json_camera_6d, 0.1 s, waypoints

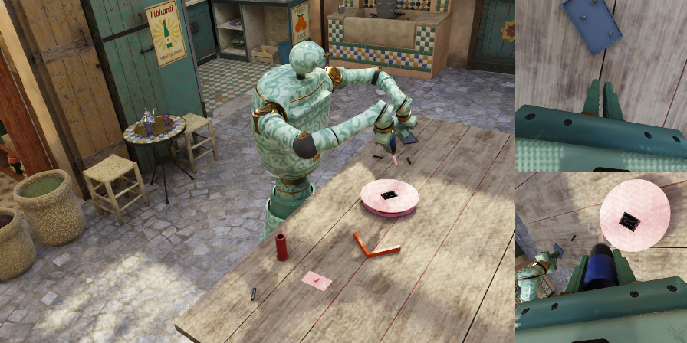R 519 -102 1691, 40 51 76, -50 82 -28, 37. L 733 -180 2155, 30 65 70, 76 27 -58, 8. Base. Camera 1173, -11 -84 -54
{"right": {"position": [0.519, -0.102, 1.691], "rotation": [0.768, 0.266, -0.582, -0.497, 0.821, -0.281], "gripper": 0.037}, "left": {"position": [0.733, -0.180, 2.155], "rotation": [0.569, -0.713, 0.410, 0.764, 0.273, -0.585], "gripper": 0.008}, "base": [0.000, 0.000, 0.000]}

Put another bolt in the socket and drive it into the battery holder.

{"right": {"position": [0.519, -0.102, 1.690], "rotation": [0.768, 0.265, -0.583, -0.497, 0.821, -0.280], "gripper": 0.020}, "left": {"position": [0.752, -0.206, 2.193], "rotation": [0.844, -0.505, 0.182, 0.435, 0.444, -0.783], "gripper": 0.009}, "base": [0.000, 0.000, 0.000]}
